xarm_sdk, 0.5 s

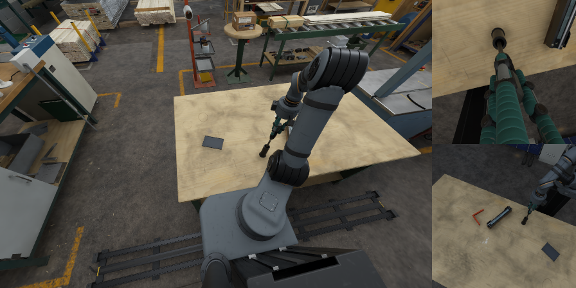R 451 -261 267, 1 -1 -100, 50 -86 1, 31. Base. Camera 10 156 885, 55 -10 -83, -18 -98 0
arm.set_servo_cartesian([451.1, -261.1, 267.4, 179.3, -0.4, 30.3])
arm.set_gripper_position(205)
base.move(0.0, 0.0, 0.0)

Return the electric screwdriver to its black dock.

arm.set_servo_cartesian([451.4, -260.0, 208.8, 179.3, -0.5, 30.3])
arm.set_gripper_position(0)
base.move(0.0, -0.2, 0.0)
